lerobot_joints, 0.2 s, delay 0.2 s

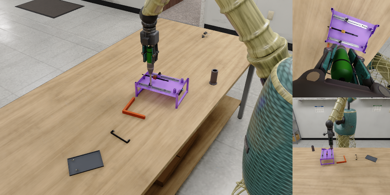R joints 145 2 -41 109 29 -47 51, 600 -566 265, -1 0 -100, -95 32 1, 35. Torso joints 608. Base. Camera 414 646 946, 14 -78 -61, -99 -15 -3
{"j1.pos": 144.6, "j2.pos": 1.6, "j3.pos": -41.3, "j4.pos": 108.9, "j5.pos": 29.4, "j6.pos": -46.7, "j7.pos": 51.1, "grip.pos": 31, "t1.pos": 608.4, "forward.pos": 0.0, "left.pos": 0.0, "turn_left.pos": 0.0}

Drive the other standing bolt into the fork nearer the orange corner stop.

{"j1.pos": 144.4, "j2.pos": 1.7, "j3.pos": -41.3, "j4.pos": 108.9, "j5.pos": 29.4, "j6.pos": -46.7, "j7.pos": 51.1, "grip.pos": 0, "t1.pos": 608.5, "forward.pos": 0.0, "left.pos": 0.0, "turn_left.pos": 0.0}
